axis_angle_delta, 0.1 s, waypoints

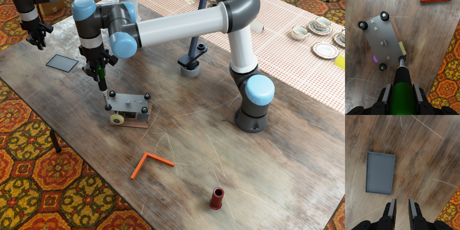R 502 -518 951, 0 0 -100, 88 47 0, 19. L 500 -43 1061, 1 -1 -100, 96 27 1, 31. Camera 925 739 1859, -46 -43 -78, -68 73 0

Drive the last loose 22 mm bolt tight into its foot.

right position: 0.0 0.0 0.0
left position: 0.0 0.0 -0.3; rotation: 0.54 0.80 -0.27 0.7; gripper: 0.1
